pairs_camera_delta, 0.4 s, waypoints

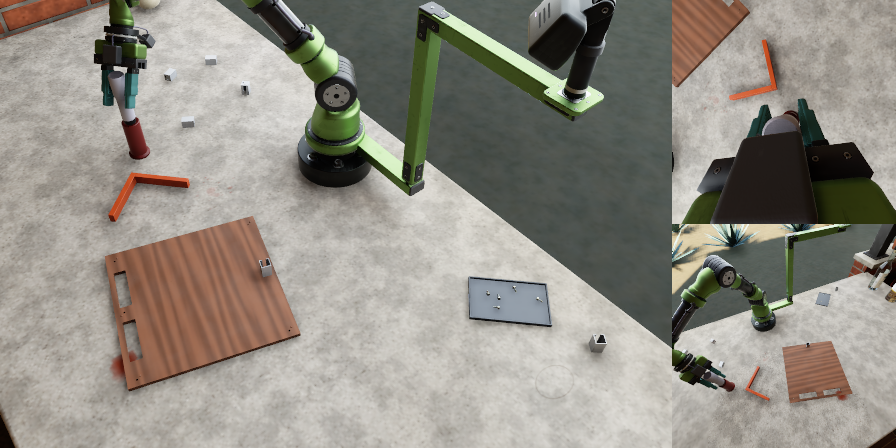R -462 -261 1342, -11 96 24, -98 -15 14, 39. Camera 970, 0 -68 -74

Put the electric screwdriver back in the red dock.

rotation rx=-0.2 ry=+0.0 rz=+0.0 grip=+23
